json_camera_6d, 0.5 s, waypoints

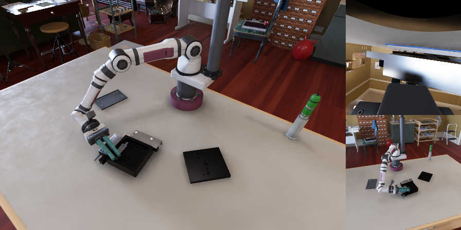R -208 144 713, 70 59 -40, 70 -46 54, 11. Camera 652, 1 -73 -68
{"arm": {"position": [-0.208, 0.144, 0.713], "rotation": [-0.136, 0.662, 0.737, 0.704, -0.459, 0.543], "gripper": 0.011}}

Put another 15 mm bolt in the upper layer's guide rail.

{"arm": {"position": [-0.213, 0.114, 0.714], "rotation": [-0.167, 0.602, 0.781, 0.711, -0.475, 0.518], "gripper": 0.018}}
